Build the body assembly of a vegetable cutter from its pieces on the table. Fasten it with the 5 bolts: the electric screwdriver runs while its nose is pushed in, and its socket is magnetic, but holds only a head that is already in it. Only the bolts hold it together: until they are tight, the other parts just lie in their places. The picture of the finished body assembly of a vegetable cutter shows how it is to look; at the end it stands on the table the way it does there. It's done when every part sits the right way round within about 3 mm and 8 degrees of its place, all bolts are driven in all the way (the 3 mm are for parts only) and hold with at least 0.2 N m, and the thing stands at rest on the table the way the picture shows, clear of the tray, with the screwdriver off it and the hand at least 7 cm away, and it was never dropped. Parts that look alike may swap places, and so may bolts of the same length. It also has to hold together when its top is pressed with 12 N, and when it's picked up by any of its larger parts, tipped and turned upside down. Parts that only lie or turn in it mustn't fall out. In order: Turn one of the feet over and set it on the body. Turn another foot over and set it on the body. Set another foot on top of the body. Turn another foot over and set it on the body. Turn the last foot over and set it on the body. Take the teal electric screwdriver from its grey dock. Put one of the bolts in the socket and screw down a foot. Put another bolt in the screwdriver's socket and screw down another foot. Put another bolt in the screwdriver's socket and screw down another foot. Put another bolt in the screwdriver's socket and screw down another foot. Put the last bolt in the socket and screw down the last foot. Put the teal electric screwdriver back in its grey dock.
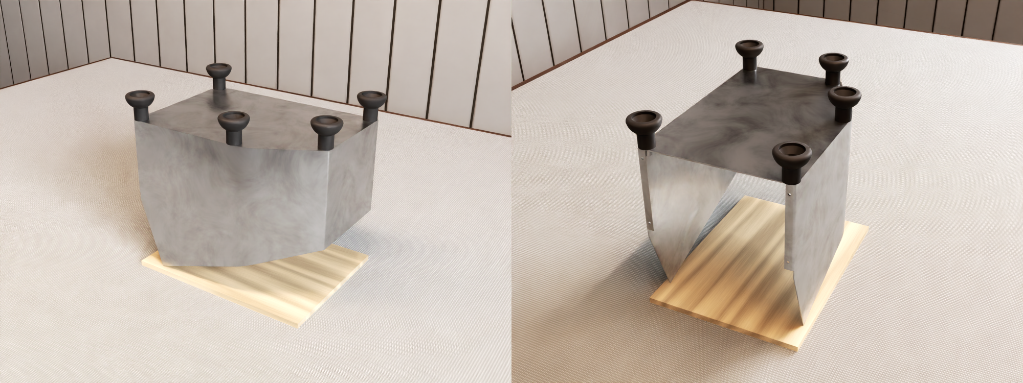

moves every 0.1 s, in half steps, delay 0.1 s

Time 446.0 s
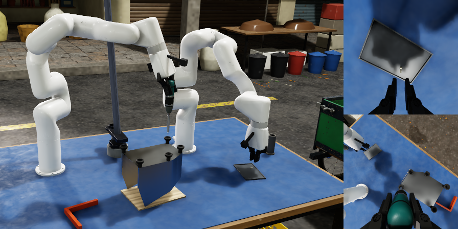C520 R509618649536592485458501409035e382578668 L610706690500600500432500573016e541579730

R498516499 L486504489
R498526499 L477510481500500500506
R500526500 L470516476500498500500
R502522501 L475526480
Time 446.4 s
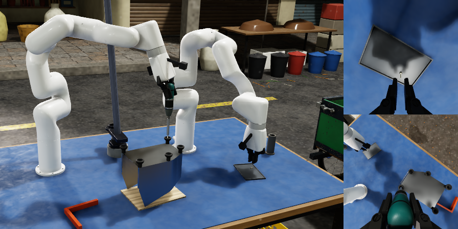C520 R509623649536592485458501409035e381578668 L606708686500600500431500573012e541579729

R500516503 L491532492500498500514
R502508501 L497530500
L500522500498500499494
L501514498
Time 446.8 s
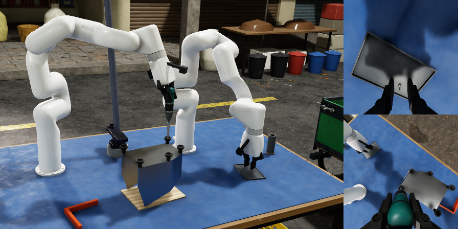C520 R510625649536592485458501409035e382578668 L605714685500600500431500572026e543580723

L499510502
L500504500
hold
hold
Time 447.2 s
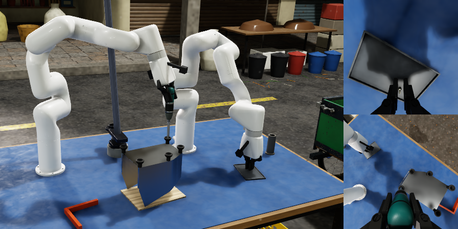C520 R510625649536592485458501409035e382578668 L605715685501600500431500572011e543580722

L500500500500500500496
hold
hold
hold
hold
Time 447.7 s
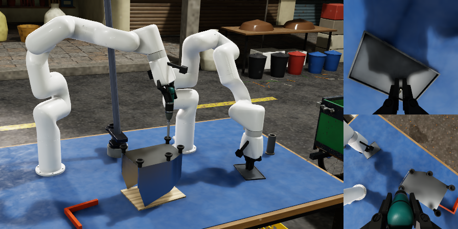C520 R510625649536592485458501409035e382578668 L605715685501600500431500572006e543580722

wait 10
R497500500
R494504498
R495506496
hold
R498500499
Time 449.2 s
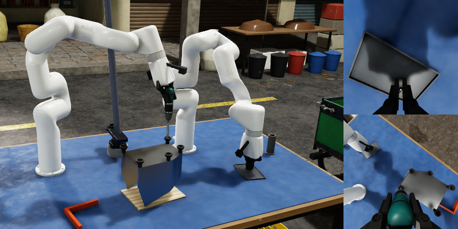C520 R509626648536592485458501409035e381578668 L605715685501600500431500572006e543580722

hold
hold
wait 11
R500500500 L500498500
R502500501 L500496500
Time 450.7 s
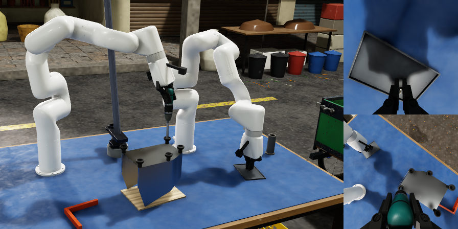C520 R509626648536592485458501409035e381578668 L605715685501600500431500572006e543580722

R502502501 L493496499
R503502503 L484498500
R503502503 L479500501
R502504501 L482498501
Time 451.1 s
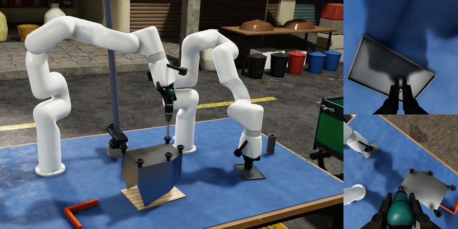C520 R509627649536592485458501409035e381578668 L603715685501600500431500572006e542580723

L486500502
L496498499500500500506
R502498501
R502500504 L500500500
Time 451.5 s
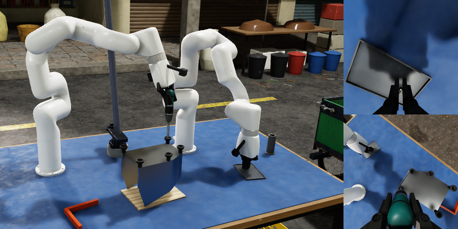C520 R509628649536592485458501409035e381578668 L601715685501600500431500572009e541579726

R499500504
R494500501
R495500496 L503496505
R501500493 L510492510
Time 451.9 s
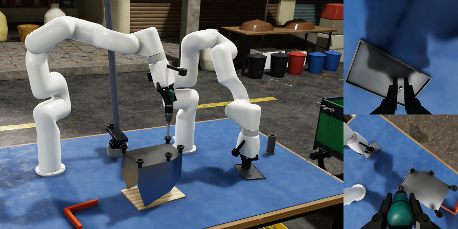C520 R509628649536592485458501409035e381578669 L601714686501600500431500572012e541579726

R504500498 L516490515
R503498503 L519492515
R499498504 L519494515
R495498503 L514496514
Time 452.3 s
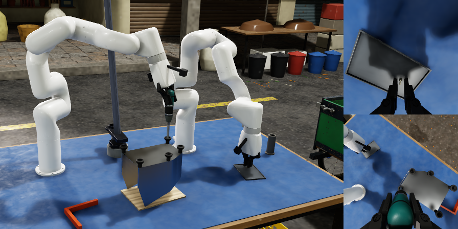C520 R510628649535592485458501409035e382578668 L604713688501600500431501572012e541579727

R496498499 L508498512
R499500494502500501500 L505498504
R504500495
R504500501
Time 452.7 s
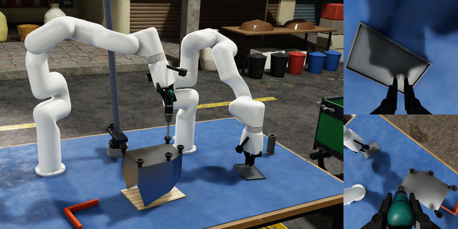C520 R509628648536592485458501409035e381578668 L606712690501600500431500572012e542579728

R501500506
R496500505
R496500499
R498500496
